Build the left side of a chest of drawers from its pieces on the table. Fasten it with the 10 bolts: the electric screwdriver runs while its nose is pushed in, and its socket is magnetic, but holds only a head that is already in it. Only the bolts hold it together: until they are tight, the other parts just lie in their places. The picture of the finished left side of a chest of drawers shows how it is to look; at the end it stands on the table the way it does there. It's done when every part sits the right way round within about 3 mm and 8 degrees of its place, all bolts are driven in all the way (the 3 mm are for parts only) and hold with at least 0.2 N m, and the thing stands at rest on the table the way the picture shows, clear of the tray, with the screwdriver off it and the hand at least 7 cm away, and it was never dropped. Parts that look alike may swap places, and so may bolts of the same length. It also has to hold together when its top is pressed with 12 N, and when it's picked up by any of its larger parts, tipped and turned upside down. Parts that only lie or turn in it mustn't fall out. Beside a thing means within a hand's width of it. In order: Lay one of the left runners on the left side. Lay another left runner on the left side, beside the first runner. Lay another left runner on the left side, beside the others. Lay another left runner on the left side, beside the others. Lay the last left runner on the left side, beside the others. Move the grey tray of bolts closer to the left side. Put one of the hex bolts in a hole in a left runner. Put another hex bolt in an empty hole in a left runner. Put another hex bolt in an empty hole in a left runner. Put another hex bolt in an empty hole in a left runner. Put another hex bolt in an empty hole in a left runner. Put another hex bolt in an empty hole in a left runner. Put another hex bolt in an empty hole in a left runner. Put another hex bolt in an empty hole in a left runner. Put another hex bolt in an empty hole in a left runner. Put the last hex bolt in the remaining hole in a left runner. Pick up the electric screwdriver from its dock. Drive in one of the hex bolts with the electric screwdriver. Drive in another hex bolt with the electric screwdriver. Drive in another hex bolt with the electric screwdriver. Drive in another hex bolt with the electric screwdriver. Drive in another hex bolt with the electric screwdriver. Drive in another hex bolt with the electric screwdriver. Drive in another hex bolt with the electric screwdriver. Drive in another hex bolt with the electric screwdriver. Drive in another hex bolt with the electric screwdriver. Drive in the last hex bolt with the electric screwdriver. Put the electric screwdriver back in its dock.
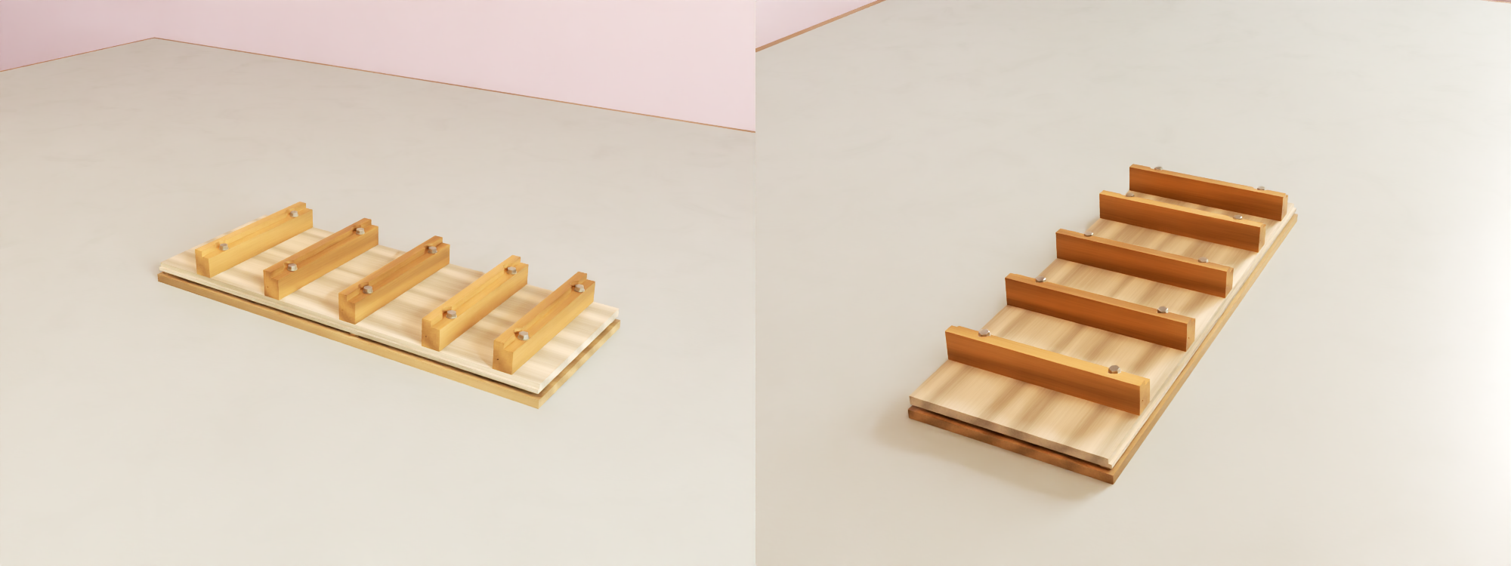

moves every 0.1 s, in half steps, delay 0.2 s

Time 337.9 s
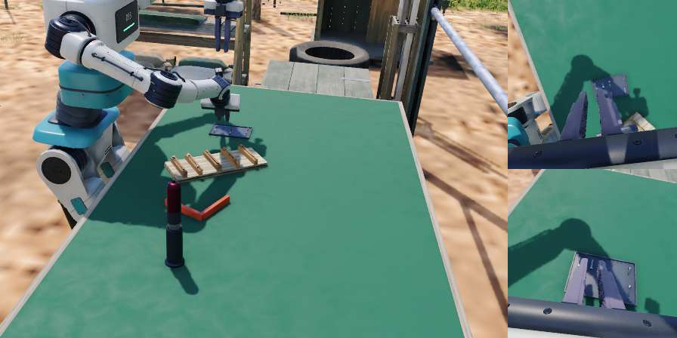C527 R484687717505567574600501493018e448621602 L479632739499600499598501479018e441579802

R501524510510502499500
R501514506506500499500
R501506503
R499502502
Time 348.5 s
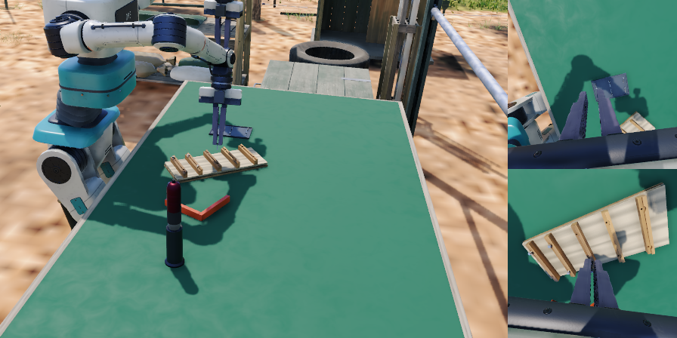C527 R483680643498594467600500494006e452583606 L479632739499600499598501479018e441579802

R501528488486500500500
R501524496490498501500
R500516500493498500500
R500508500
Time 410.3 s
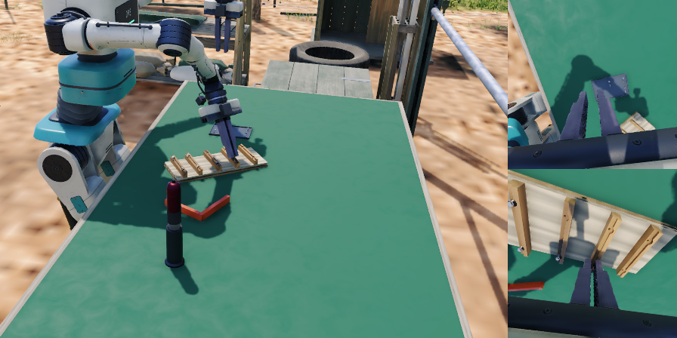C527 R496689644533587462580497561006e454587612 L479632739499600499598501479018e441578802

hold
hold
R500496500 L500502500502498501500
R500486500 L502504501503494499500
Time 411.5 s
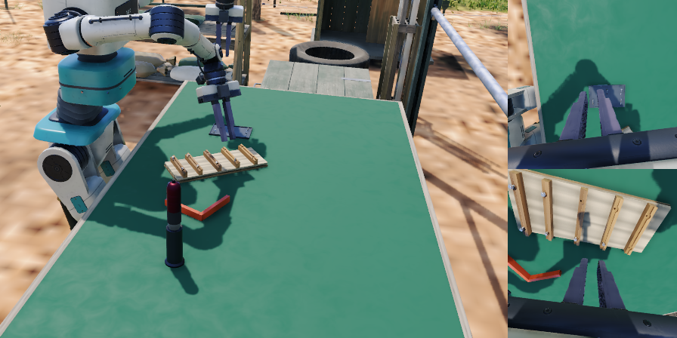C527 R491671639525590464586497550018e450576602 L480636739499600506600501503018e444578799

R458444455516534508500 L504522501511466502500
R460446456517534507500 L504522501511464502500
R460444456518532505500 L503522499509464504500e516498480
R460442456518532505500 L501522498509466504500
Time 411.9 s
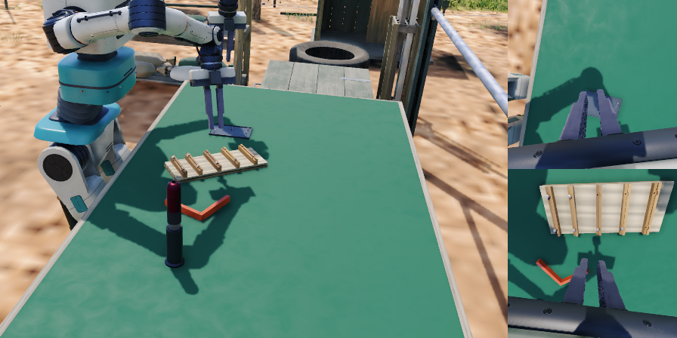C527 R482658629510595472596497527018e440568586 L481641739495599513596501529018e448578795

R461442457518532505500 L501520498508466503500
R463446458517532504500 L503522499507466504500
R465452462516528501500 L503524499508466506500
R471456468514524500500 L501522498507466507500
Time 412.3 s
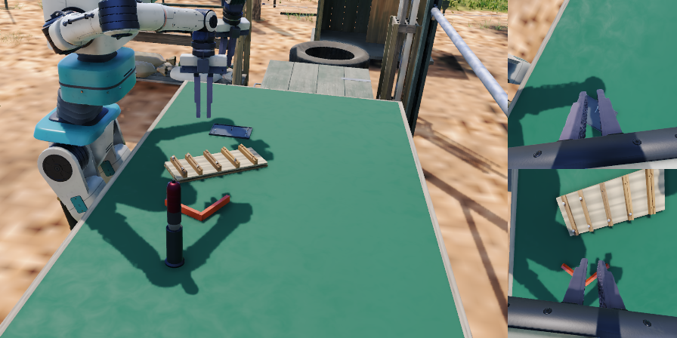C527 R473645619502599485600498502018e426566570 L481646739487598518584501554018e452578790

R477462473512520501500 L502520497507464507500
R483470479509516501500e463498480 L502520497507464507500
R488478482506512502500 L501522498506466509500
R492486490503508499500 L501524498504466508500
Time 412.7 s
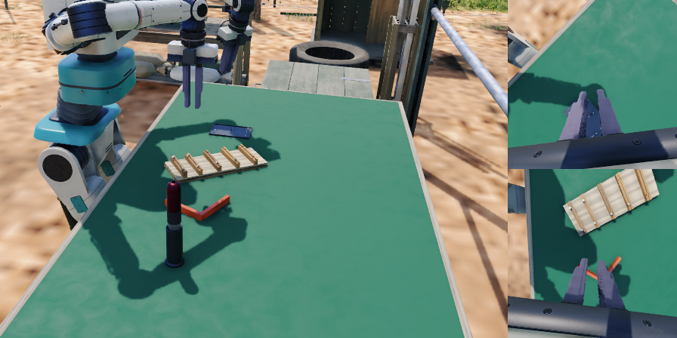C527 R466635612501600497599499483018e413567560 L482650738477595519566501575018e455581787

R496492495 L502524497504466508500e508508488
L502522494504466508500
R501500498502500501500 L502520494504466508500
L501522496503464509500
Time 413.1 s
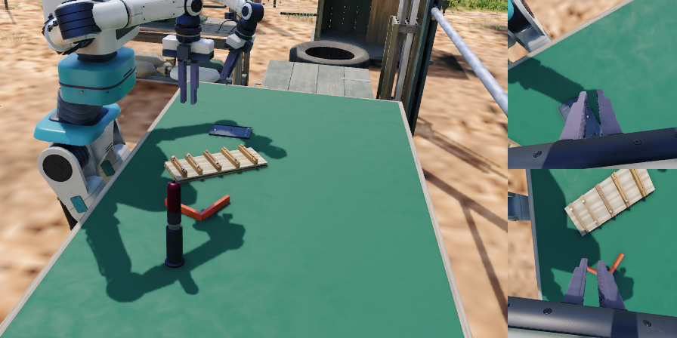C527 R464631609501600500597499477018e409567558 L482656738466593515544501590018e458583784

L502522494502464511500
L503522495501466510500
L503522495502466508500
L504522493501466510500
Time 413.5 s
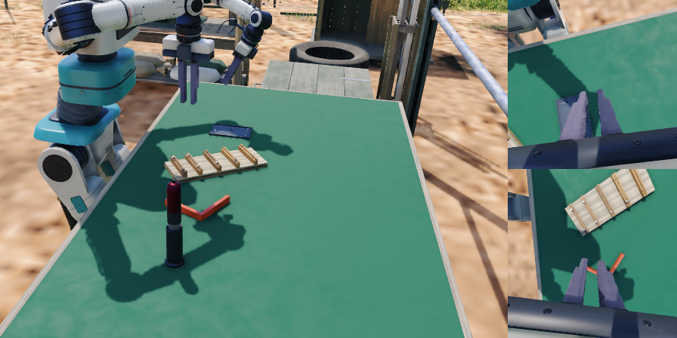C527 R464631609500600501597500477018e409567558 L482660736456589507517501598018e459587782

L506520492499466509500
L506520492499464509500
L504520493499464509500e498512503
Re500496500 L504520493498466511500
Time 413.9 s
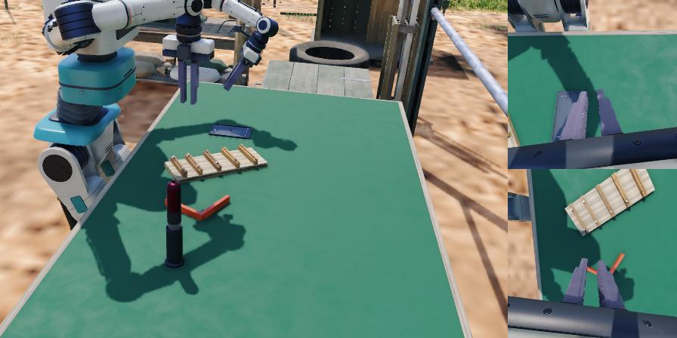C527 R464631609500600501597500477018e409567558 L483665735449586495491501600018e460592781

L506522492496466509500e493518510
L504522491496464509500
L507518490496464507500
L506522492494466508500
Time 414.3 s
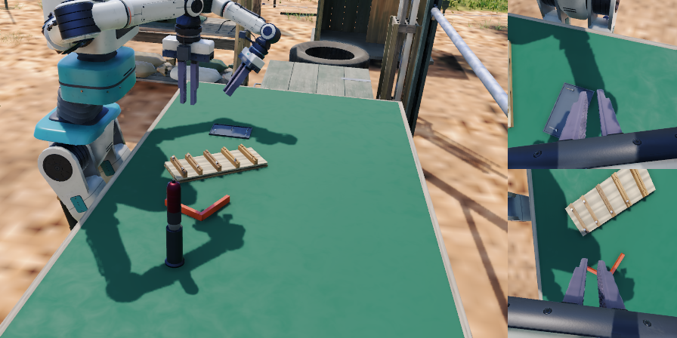C527 R464632609500600501597500477018e409567558 L484670733445581479464501593018e459596783

L508520491494466508500
L508522491494464508500
L508522491493464507500
L508520491493464507500
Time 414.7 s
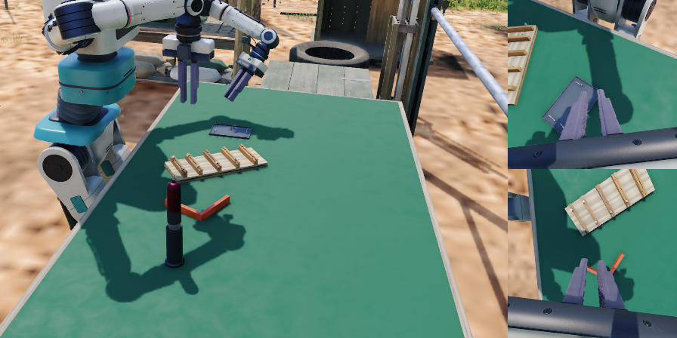C527 R464631609500600501597500477018e409567558 L486674731449577461440501580018e456600786

L509520489493466507500e480510523
L509522489491466506500
L509524489491464503500
L509526489491464503500
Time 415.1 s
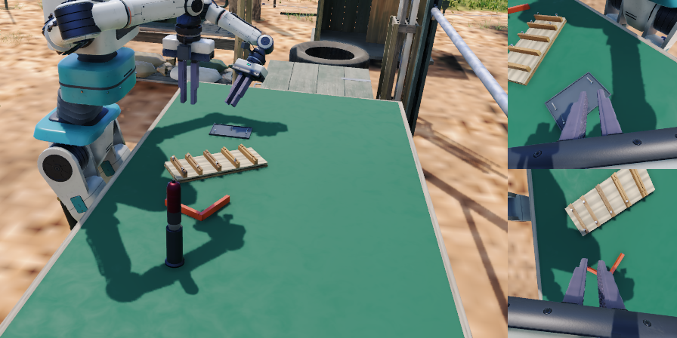C527 R464631609500600501597500477018e409567558 L488679729457571444421500561018e452604791

L508528488491466506500
L508530488491468503500
L506530487492470502500
L505528489493474503500
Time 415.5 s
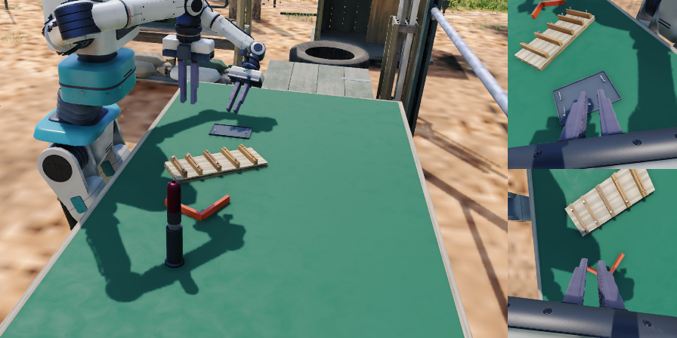C527 R464631609500600501597500477018e409567558 L490685726471565430407500538018e447608797

L505524489494478501500e477522513
L504518491496482499500
L502514494496488499500
L502510497497492501500e488514504
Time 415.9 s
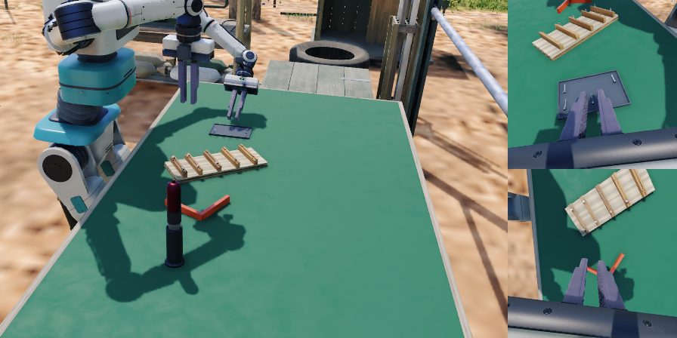C527 R464631609500600501597500477018e409567558 L491691723485561422402500518018e441613800

L501506498
L498502499500498500500
hold
L500500500
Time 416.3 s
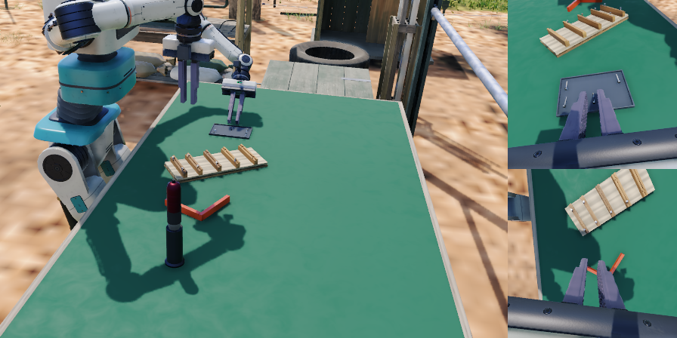C527 R464631609500600501597500477018e409567558 L492693723491559420401500512018e439615801

hold
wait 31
L500500500500500500493
L499504497
L499508494
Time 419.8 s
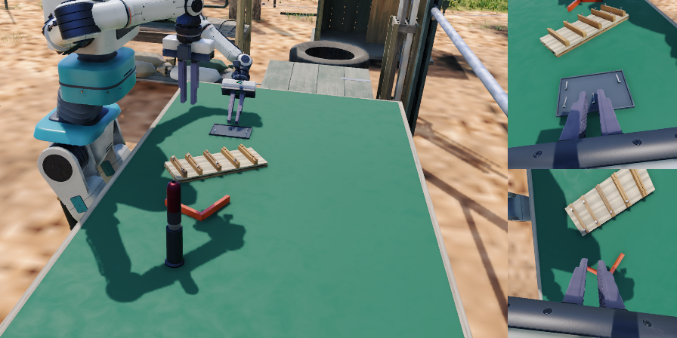C527 R464631609500600501597500477018e409567558 L492693722491560420401500511018e439615802

L497510493
L499510494
L501512496
L499512497
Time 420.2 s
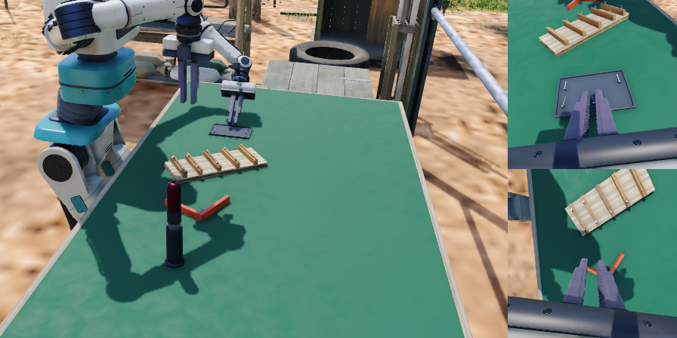C527 R464631609500600501597500477018e409567558 L491695721491559420401500511011e439616801

L498508499
hold
hold
L500500500500500500489
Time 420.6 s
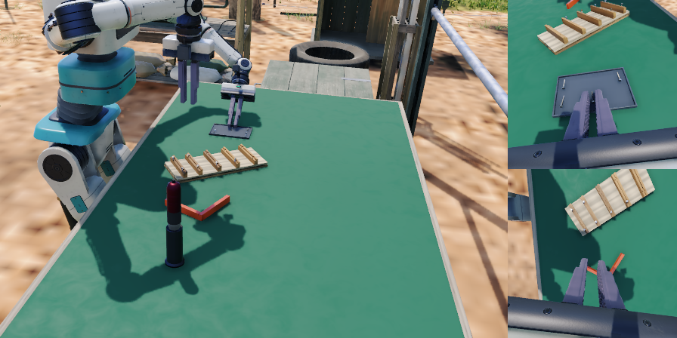C527 R464631609500600501597500477018e409567558 L491697721491559420401500511011e439617800

hold
hold
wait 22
L500500500500502500500
L500496500501504498500
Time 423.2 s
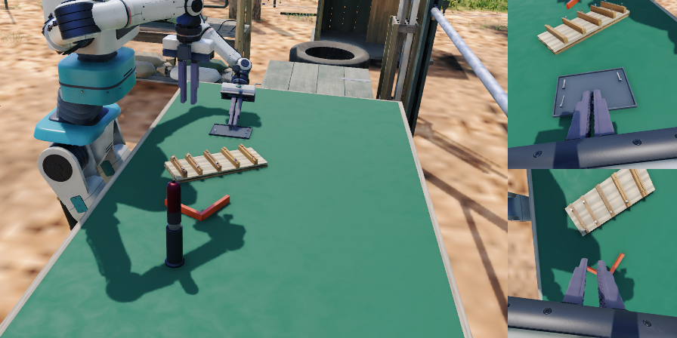C527 R464631609500600501597500477018e409567558 L491697721491559420401500511006e439617800

L500488500504506498500
L496480502508510498500
L496472502513516499500
L496464499517524497500
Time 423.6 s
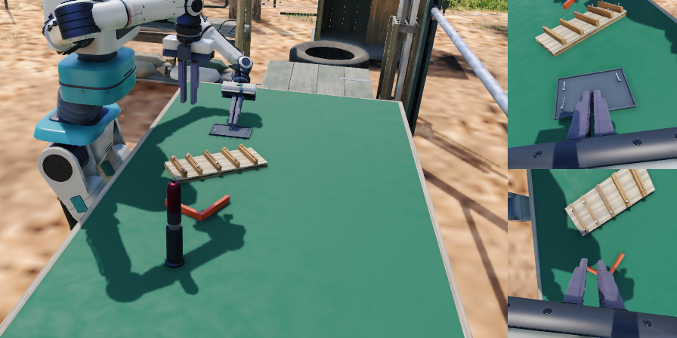C527 R464631609500600501597500477018e409567558 L491695721489561422401501515006e440617800

L495464497519528496500
L497470491521528494500
L499476483520530492500
L502480475518530491500
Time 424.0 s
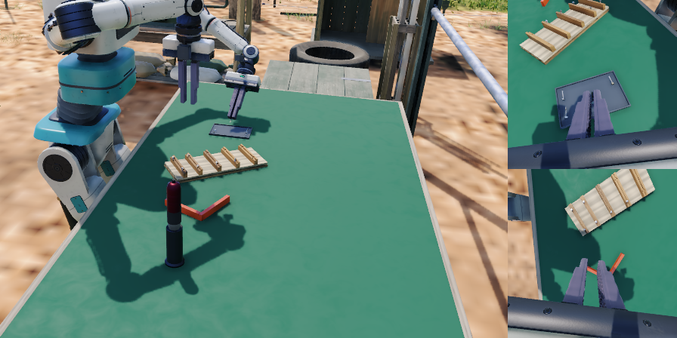C527 R464631609500600501597500477018e409567558 L490687721478571434405501533006e444611798

L506484470518530491500
L506490466519530489500
L506494463518528488500
L508494460516528487500e537478445
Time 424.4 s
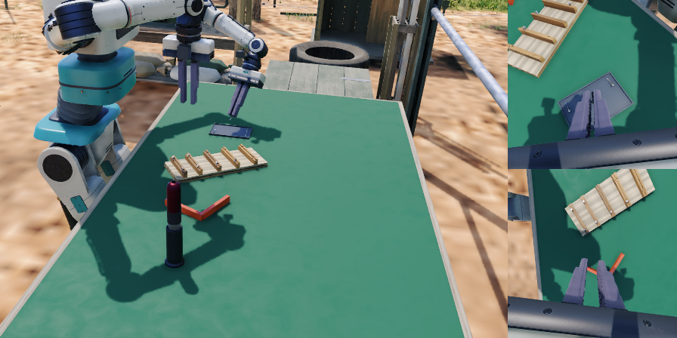C527 R464631609500600500597500477018e409567558 L491684715470582451416501554006e452606790

L510496461517528485500
L512496460516528484500
L513498458514530483500
L512498457514530483500
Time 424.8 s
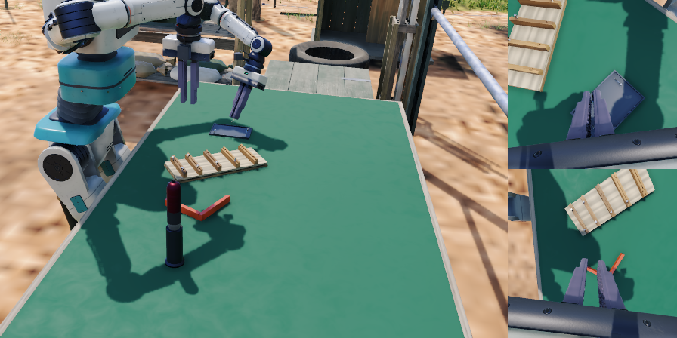C527 R464631609500600500597500477018e409567558 L493683706470590469429501571006e461601778

L510498456512528482500
L512498457511528481500
L513498456511530481500
L513496456511530481500e512480443
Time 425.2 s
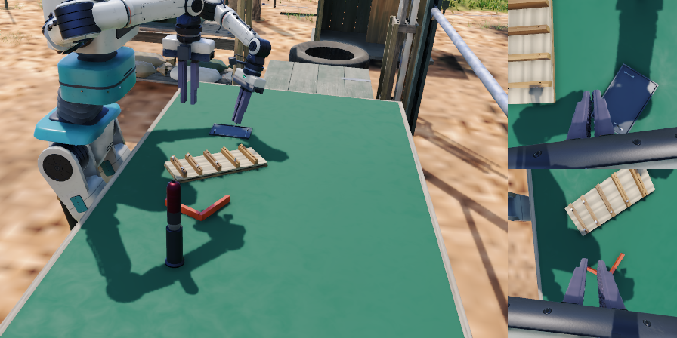C527 R464631609500600500597500477018e409567558 L495682697477596485447501585006e466598765

L514496454509528479500
L516494455506528480500
L514494454504530479500
L517494453504530479500
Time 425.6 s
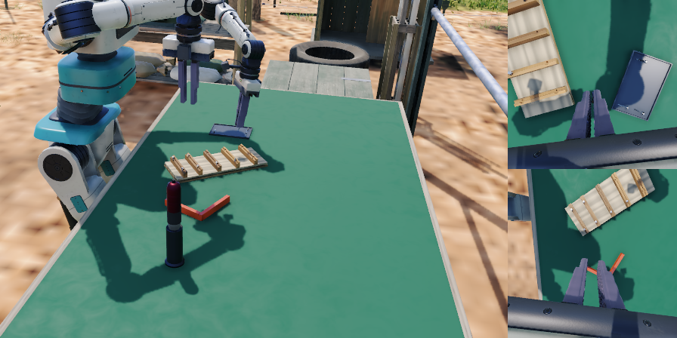C527 R464631609500600500597500477018e409567558 L498682687490599496468500595006e469595753

L515494452503528478500
L515494452502528479500
L513494451500530478500e499486466
L515494450498530477500
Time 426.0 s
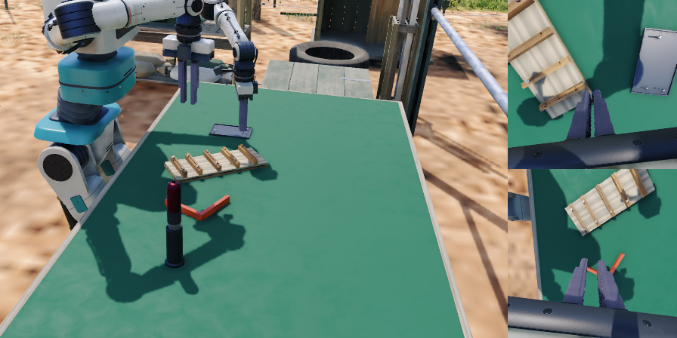C527 R464631609500600501597500477018e409567558 L502680676506600500490501600006e469593743

L516494448498530477500
L516496448497528479500
L515496450496528478500
L512500453494530479500
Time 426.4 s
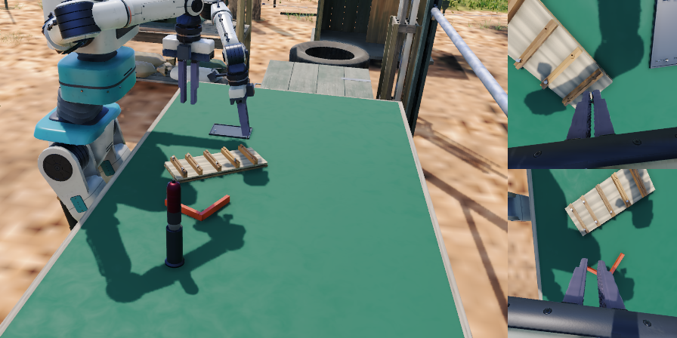C527 R464631609500600501597500477018e409567558 L505679665522598496514501599006e469591736

L512504457494528479500e498498492
Re500502500 L509512465493526481500
L506518473492526483500
L504524483493522486500e501510513
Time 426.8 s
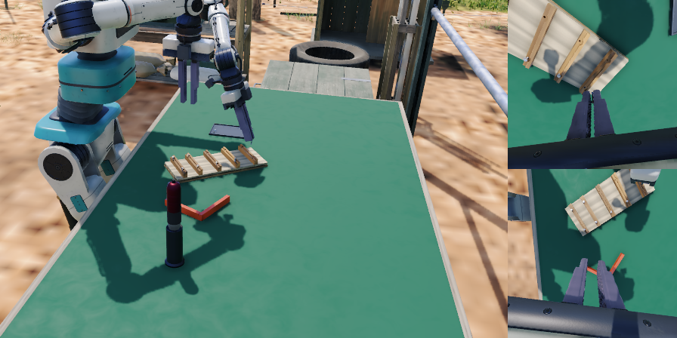C527 R464631609500600501597500477018e409566558 L508679655535593486535500594006e468591732

L502524489492518487500
L502524494494514491500
L502520497496512495500
L501514498498508496500
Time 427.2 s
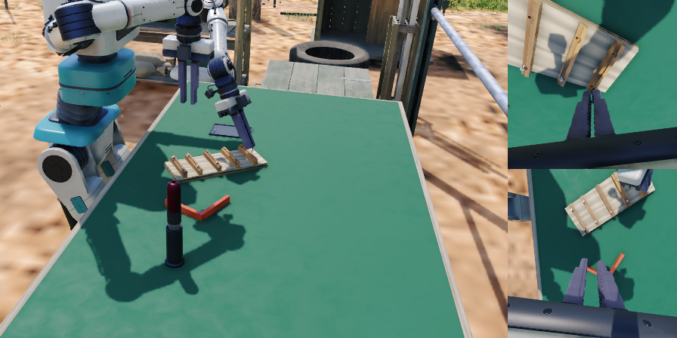C527 R464631609500600501597500477018e409568558 L509685652542587475550501587006e469593734

L501508498498504496500
hold
hold
hold
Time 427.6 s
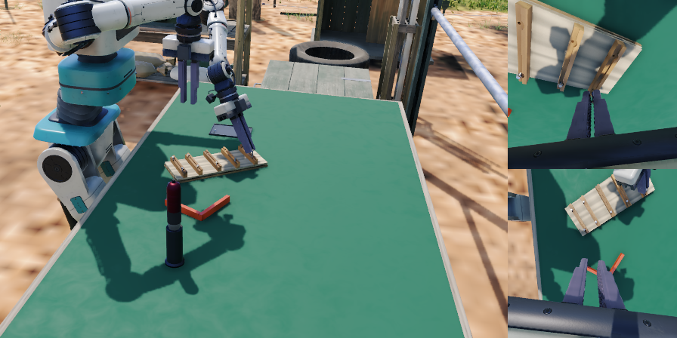C527 R464631609500600501597500477018e409568558 L509687651543586471554501584006e469596736

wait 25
L501502503
L499502504
hold
L499504502
L500506500
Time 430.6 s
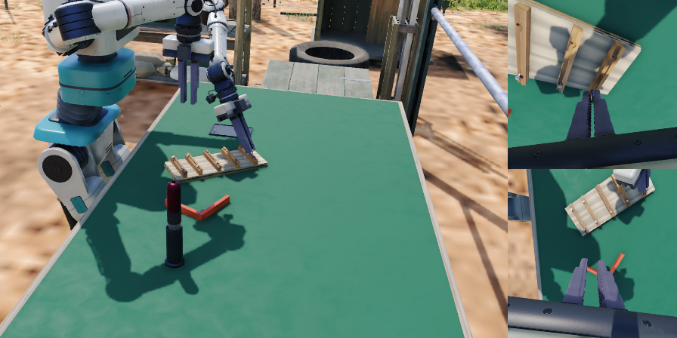C527 R464631609500600501597500477018e409568558 L509688652543586471554501584006e469596736

hold
L501502498
L501504498
hold
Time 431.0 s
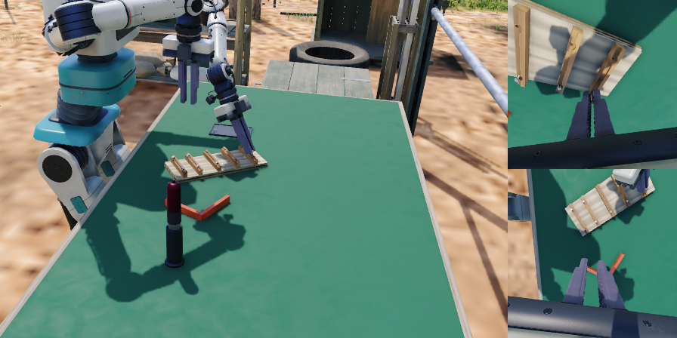C527 R464631609500600501597500477018e409568558 L509689652543586472554501584006e469596736

L502502501
L502504501
hold
L500502500
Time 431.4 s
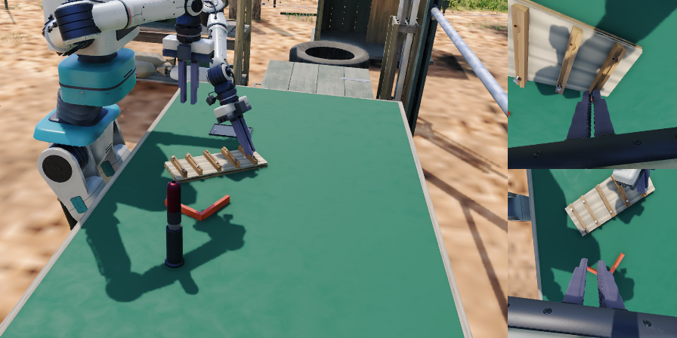C527 R464631609500600501597500477018e409568558 L509689652543586472554501584006e469597736

hold
hold
hold
hold
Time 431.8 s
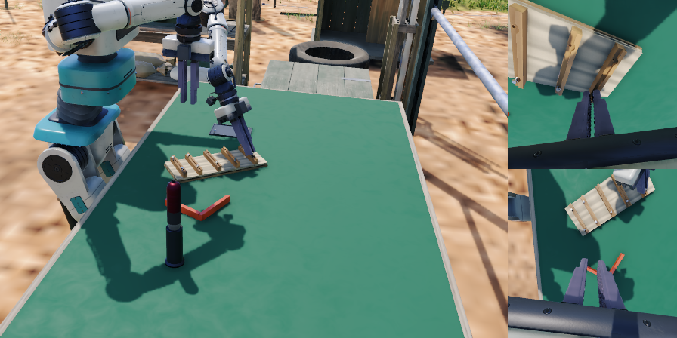C527 R464631609500600501597500477018e409568558 L510690652543586472554501584006e469597736

hold
hold
hold
hold
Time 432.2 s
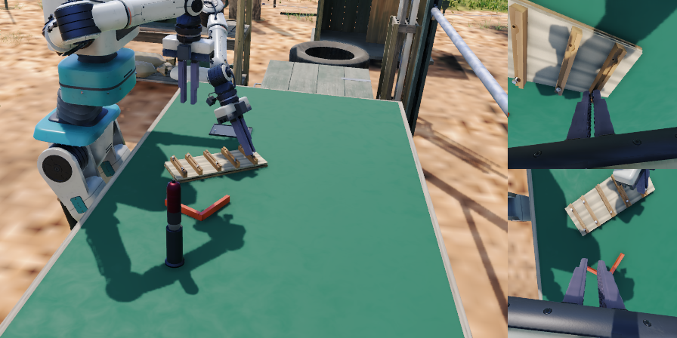C527 R464631609500600501597500477018e409568558 L510690652543586471554501584006e469597736

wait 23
L500502500
hold
L500504500500500500515
L500504500500500500512
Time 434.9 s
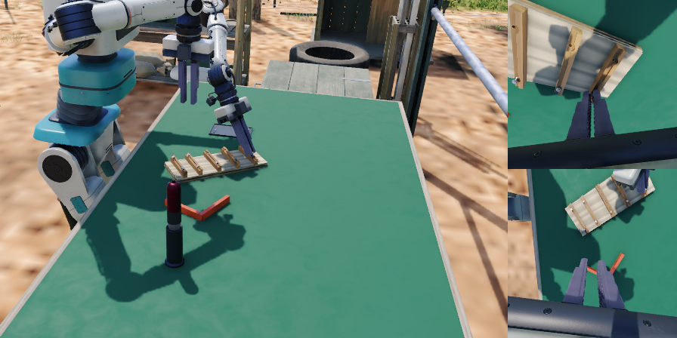C527 R464631609500600501597500477018e409568558 L510690652543586471554501584006e469597736

hold
L500500500
L500498500
L500490500
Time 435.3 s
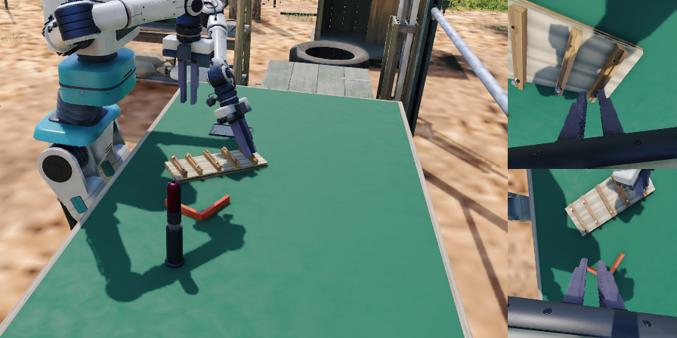C527 R464631609500600501597500477018e409568558 L510690652543586471554501584019e469598736

L500476500e500478500
Re500494500 L501458506502496504500
L500450514503490507500
L495462528506482513500
